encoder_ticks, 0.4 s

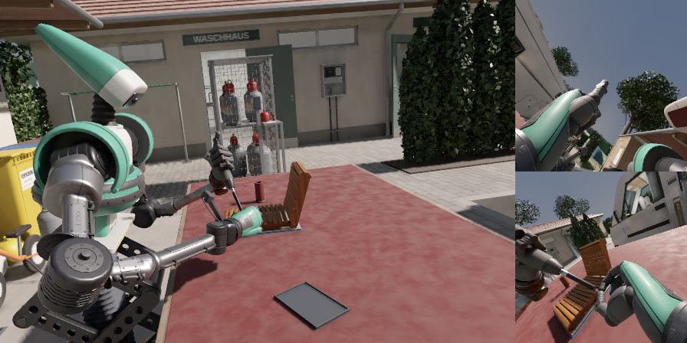R joints 22 64 -44 124 146 -9 -28, 423 -43 119, -7 94 -34, 96 15 22, 0, tips 18 41 107, 19 52 107, 7 45 62, -10 43 56, -22 42 51. L joints 7 15 -16 121 137 -56 -12, 336 6 310, -55 -75 37, -78 30 -55, 0, tips 66 -95 79, 22 -44 77, 5 -39 75, -11 -36 73, -28 -42 75. Torso joints 198. Base. Camera 358 -1040 481, 12 97 -22, 99 -14 -9
2299,2779,1553,3456,3710,1946,1731,0,18,41,107,19,52,107,7,45,62,-10,43,56,-22,42,51,2132,2223,1870,3429,3609,1409,1913,0,66,-95,79,22,-44,77,5,-39,75,-11,-36,73,-28,-42,75,198,0,0,2048

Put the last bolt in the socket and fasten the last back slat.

2239,2721,1635,3421,3664,1861,1686,0,20,58,96,23,36,94,7,45,63,-10,43,56,-21,42,51,2133,2223,1870,3428,3608,1407,1911,0,65,-95,79,22,-44,74,5,-40,70,-11,-37,68,-29,-42,74,199,0,0,2048
